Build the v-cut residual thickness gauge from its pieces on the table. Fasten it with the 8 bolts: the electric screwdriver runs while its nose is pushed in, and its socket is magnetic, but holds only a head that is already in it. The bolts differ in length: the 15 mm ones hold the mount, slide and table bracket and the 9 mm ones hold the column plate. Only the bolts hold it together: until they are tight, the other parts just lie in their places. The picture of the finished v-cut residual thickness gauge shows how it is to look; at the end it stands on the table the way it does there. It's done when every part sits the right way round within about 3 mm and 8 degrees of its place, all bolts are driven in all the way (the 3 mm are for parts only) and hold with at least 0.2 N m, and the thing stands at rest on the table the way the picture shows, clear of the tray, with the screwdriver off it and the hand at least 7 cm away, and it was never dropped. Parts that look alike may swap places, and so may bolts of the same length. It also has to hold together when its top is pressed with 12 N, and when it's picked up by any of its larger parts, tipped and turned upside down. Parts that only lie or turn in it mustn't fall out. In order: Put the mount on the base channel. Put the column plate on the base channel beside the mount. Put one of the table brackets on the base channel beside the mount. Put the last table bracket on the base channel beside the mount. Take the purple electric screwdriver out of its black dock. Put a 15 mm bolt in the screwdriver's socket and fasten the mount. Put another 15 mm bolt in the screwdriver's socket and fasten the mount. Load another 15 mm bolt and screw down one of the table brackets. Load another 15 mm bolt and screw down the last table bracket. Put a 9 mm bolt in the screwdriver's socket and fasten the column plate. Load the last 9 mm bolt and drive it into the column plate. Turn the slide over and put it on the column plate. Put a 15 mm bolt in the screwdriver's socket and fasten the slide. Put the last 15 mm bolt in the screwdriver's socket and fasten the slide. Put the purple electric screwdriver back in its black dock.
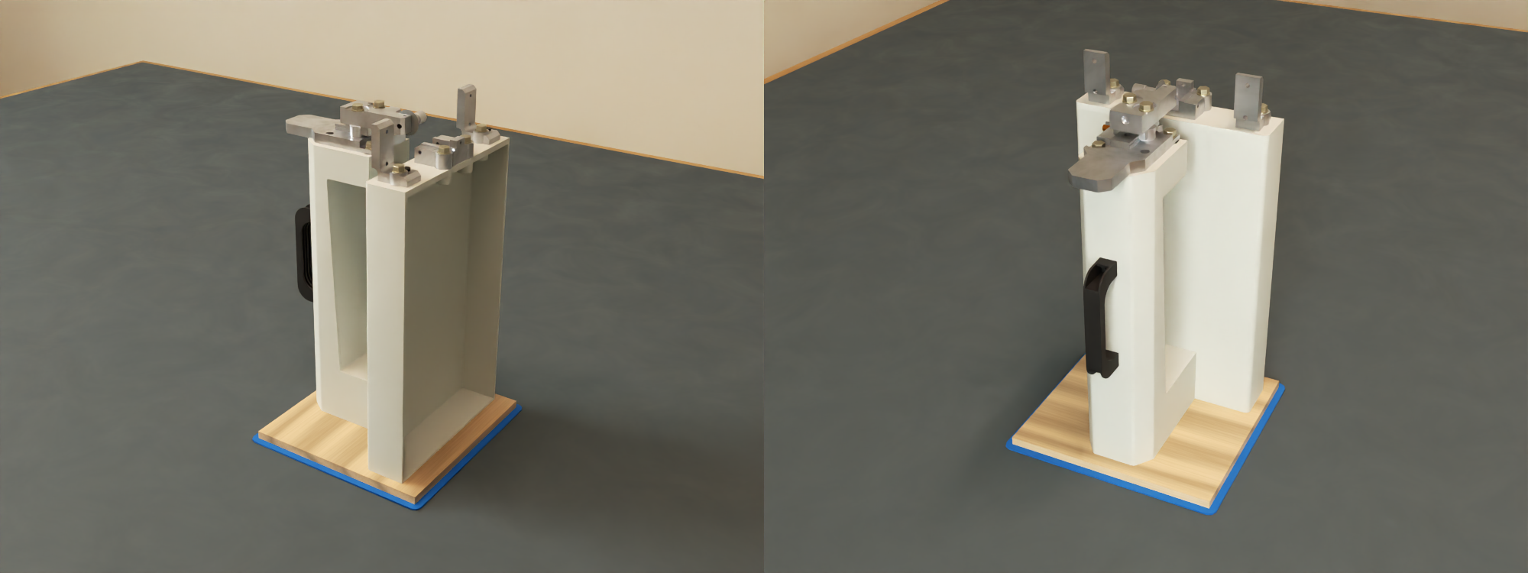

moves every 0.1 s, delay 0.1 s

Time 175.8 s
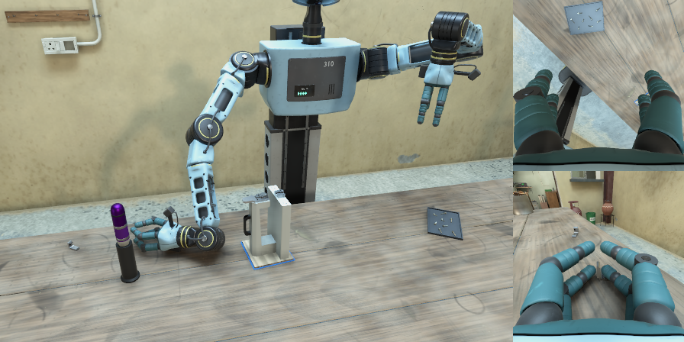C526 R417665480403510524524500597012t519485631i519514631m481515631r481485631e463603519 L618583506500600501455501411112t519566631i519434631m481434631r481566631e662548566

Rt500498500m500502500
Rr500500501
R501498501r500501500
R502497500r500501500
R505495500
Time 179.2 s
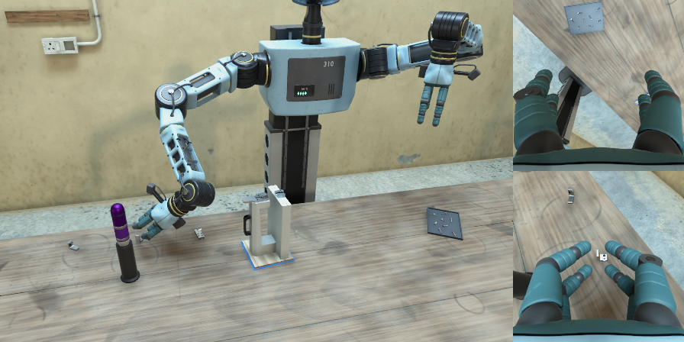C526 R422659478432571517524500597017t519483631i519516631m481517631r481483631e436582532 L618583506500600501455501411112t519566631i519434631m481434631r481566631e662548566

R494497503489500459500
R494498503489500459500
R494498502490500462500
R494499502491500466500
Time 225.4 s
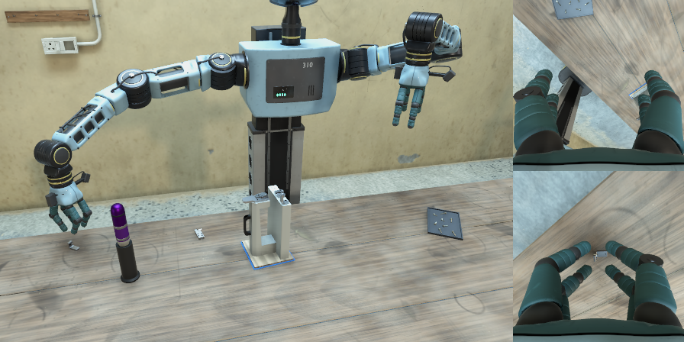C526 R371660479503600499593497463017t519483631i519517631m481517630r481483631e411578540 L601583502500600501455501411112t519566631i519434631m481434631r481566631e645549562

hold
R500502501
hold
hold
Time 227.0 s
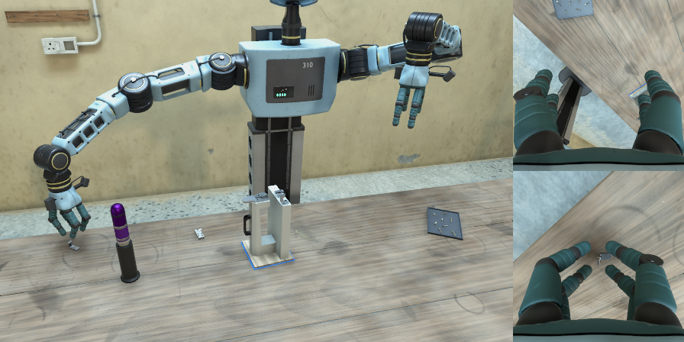C526 R371661479502600498592497462017t519483631i519517631m481517630r481483631e412579539 L601583502500600501455501411112t519566631i519434631m481434631r481566631e645549562

R503505502501499503500
R502509502501498504500
R502511502501499504500
R502512502
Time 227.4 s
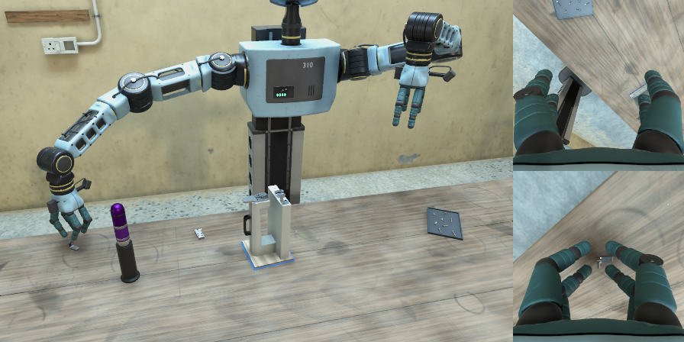C526 R371664480498600500593502464017t519483631i519517631m481517630r481483631e412579539 L601583502500600501455501411112t519566631i519434631m481434631r481566631e645549562

R501510502
R501507502
hold
R501501501
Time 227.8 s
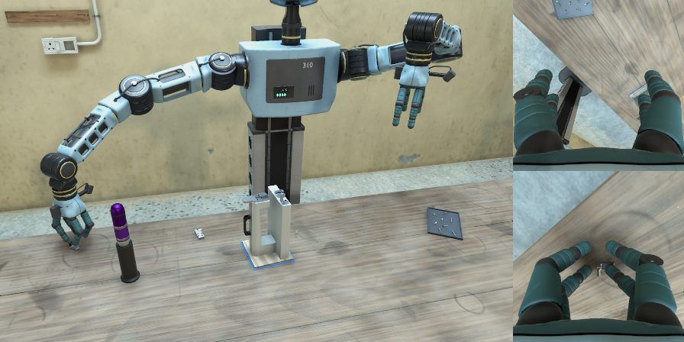C526 R371668480497600500593503464017t519483631i519517631m481517630r481483631e412581538 L601583502500600501455501411112t519566631i519434631m481434631r481566631e645549562

R501500501
Rt500504500i500495500m500496500r500504500
hold
Rr500504500
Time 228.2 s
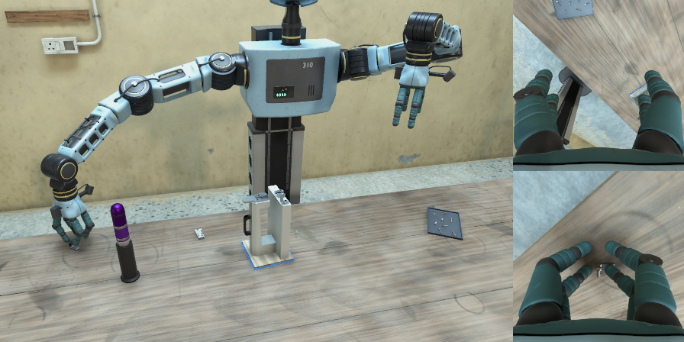C526 R371668480497600500593503464012t519486631i519514631m481515630r481485631e412581538 L601583502500600501455501411112t519566631i519434631m481434631r481566631e645549562

Rt500504500i500495500m500496500r500504500
Ri500495500r500504500
Rt500504500m500496500r500504500
Rt500504500i500495500m500496500r500504500
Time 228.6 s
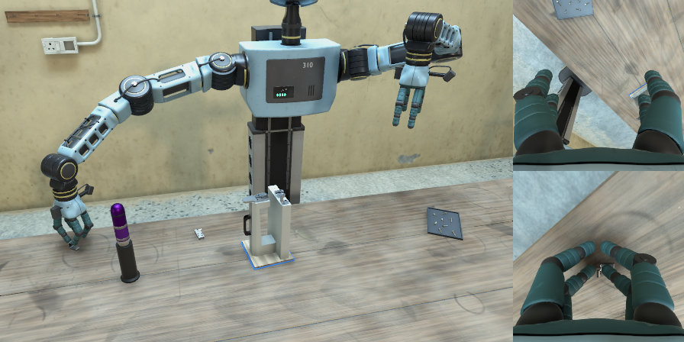C526 R371668480497600500593503464004t519489631i519509631m481511630r481489631e412581538 L601583502500600501455501411112t519566631i519434631m481434631r481566631e645549562

Rt500504500i500496500r500504500
Rt500504500m500501500r500499500
Rt500501500i500498499m500499499r500502499
Rt500505497i500491495m500491496r500510495
Rt500510494i500482490m500482491r500519491
Rt500515491i500476485m500475486r500525486
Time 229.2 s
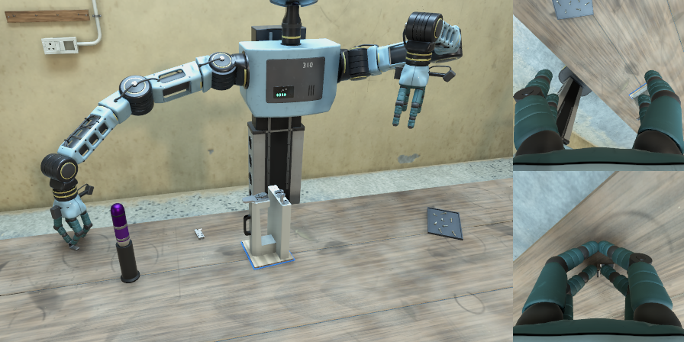C526 R371668480497600500593503464000t519493631i519506631m481510630r481491631e412581538 L601583502500600501455501411112t519566631i519434631m481434631r481566631e645549562

Rt500514492m500479488r500521488
hold
Rt500513493
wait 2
R500497501
R500496501
R500494501
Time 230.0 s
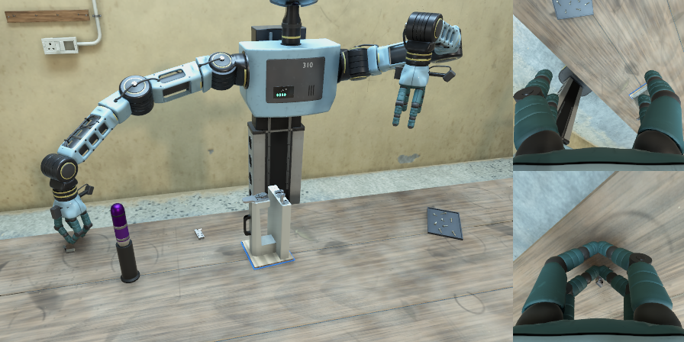C526 R371668480497600500593503464000t519495629i519505630m481506629r481495629e412581538 L601583502500600501455501411112t519566631i519434631m481434631r481566631e645549562

R501493501
R501492500
R501492500
R500494501
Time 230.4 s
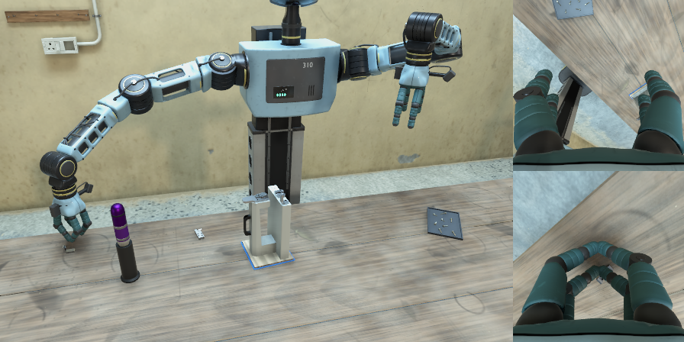C526 R371666480497600500593503464000t519495629i519505630m481506629r481495629e412580539 L601583502500600501455501411112t519566631i519434631m481434631r481566631e645549562

hold
hold
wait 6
R501498501t500515492i500474484m500477487r500523486
R502495501t500520488i500468476m500470479r500529479
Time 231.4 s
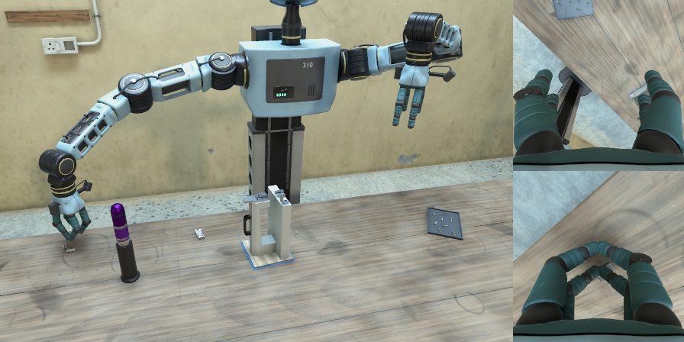C526 R371665480497600500593503464000t519495629i519505630m481506629r481495629e412579539 L601583502500600501455501411112t519566631i519434631m481434631r481566631e645549562

R502492502t500520487r500530478
Rt500514491i500475483m500477485r500523485
Rt500501498i500494495m500495496r500505496
Rt500490502i500510501m500510502r500490502
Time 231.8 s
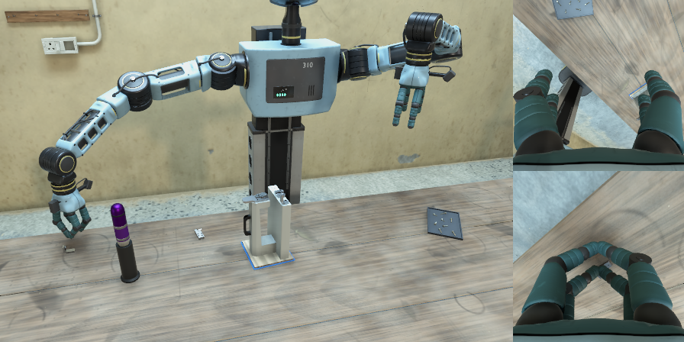C526 R371663480497600500593503463000t519494629i519504630m481505629r481495629e411578540 L601583502500600501455501411112t519566631i519434631m481434631r481566631e645549562

Rt500489502i500513501m500512502r500488502
hold
Ri500507501
hold
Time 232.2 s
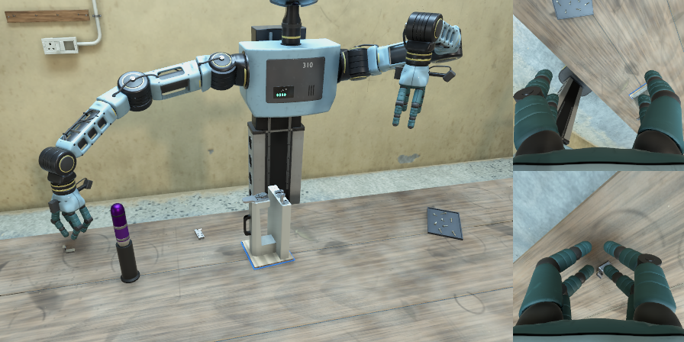C526 R371663480497600500593503464016t519483631i519515631m481516631r481485631e411578540 L601583502500600501455501411112t519566631i519434631m481434631r481566631e645549562

R501498501
R501496501
R501494502
R501492502
R501492502
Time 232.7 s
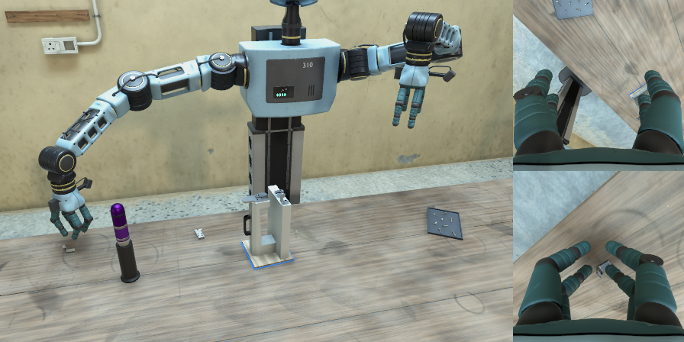C526 R371662480497600500593503464018t519483631i519517631m481517631r481483631e410577541 L601583502500600501455501411112t519566631i519434631m481434631r481566631e645549562

hold
hold
hold
hold
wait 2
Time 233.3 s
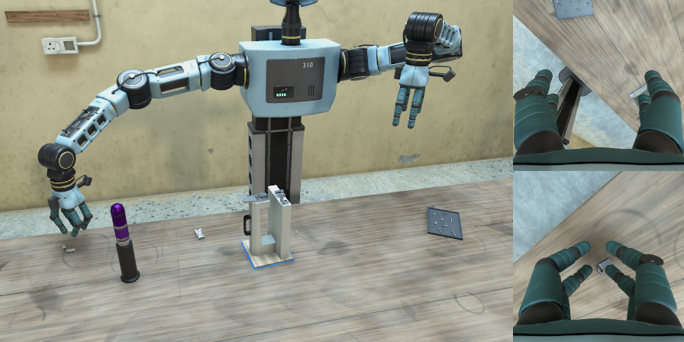C526 R371661480497600500593503464018t519483631i519517631m481517631r481483631e410577542 L601583502500600501455501411112t519566631i519434631m481434631r481566631e645549562

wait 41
R501498501
R501497501
R501493501
R500490502
R501486502
R501483501
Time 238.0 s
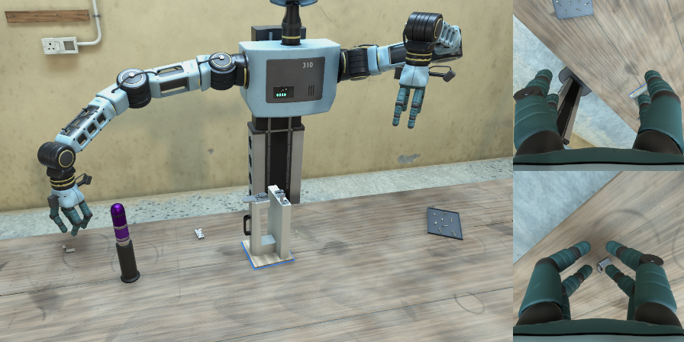C526 R371659480497600500593503464018t519483631i519517631m481517631r481483631e410576542 L601583502500600501455501411112t519566631i519434631m481434631r481566631e645549562

R502481501
R501482501
R501485501
R501488501
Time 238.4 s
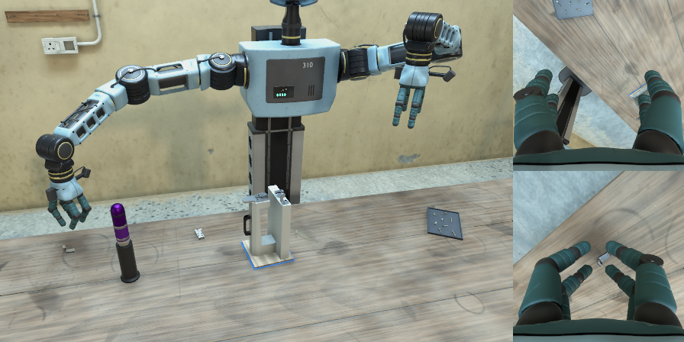C526 R372653480497600500593503464018t519483631i519517631m481517631r481483631e409574545 L601583502500600501455501411112t519566631i519434631m481434631r481566631e645549562

R501492501
hold
hold
hold
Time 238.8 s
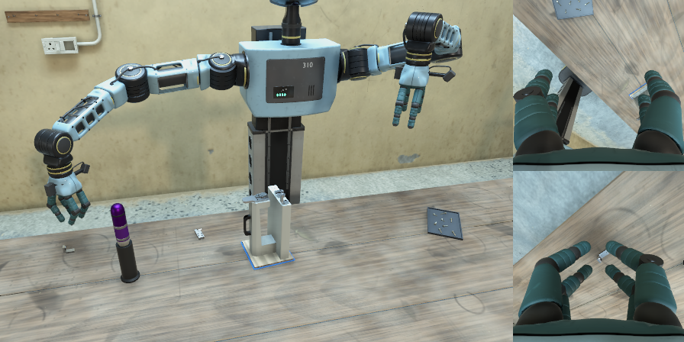C526 R372650480497600500593503464018t519483631i519517631m481517631r481483631e408573545 L601583502500600501455501411112t519566631i519434631m481434631r481566631e645549562

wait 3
B500496500
B500485500
B500471500
B500462500
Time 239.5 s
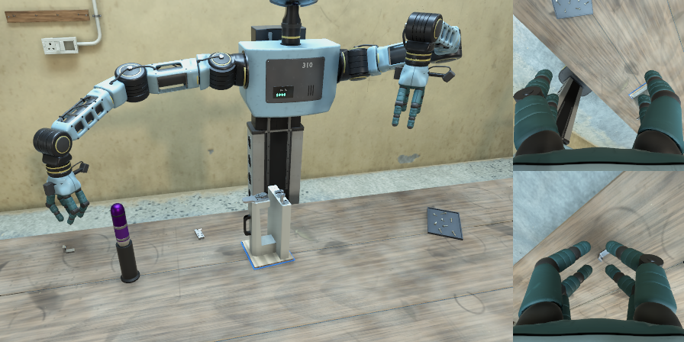C526 R370650480497600500593503464018t519483631i519517631m481517631r481483631e406573545 L600583502500600501455501411112t519566631i519434631m481434631r481566631e642549562

B500462500
B500472500
B500487500
hold
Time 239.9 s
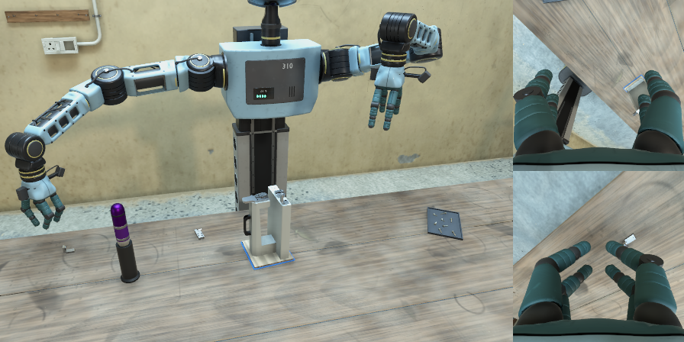C526 R354652476498600501593502464018t519483631i519517631m481517631r481483631e392573542 L583582498501600501455502411112t519566631i519434631m481434631r481566631e628549559

R507492503500500501500
hold
hold
hold
